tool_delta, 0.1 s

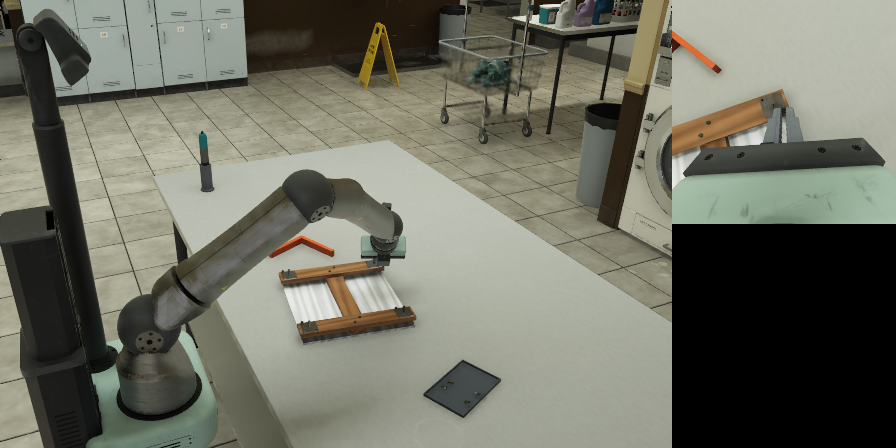R 122 866 1491, 1 78 63, 100 0 0, 6. Base. Camera 919, 0 45 89, 100 0 0

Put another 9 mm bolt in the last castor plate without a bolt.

R499500505502498500494
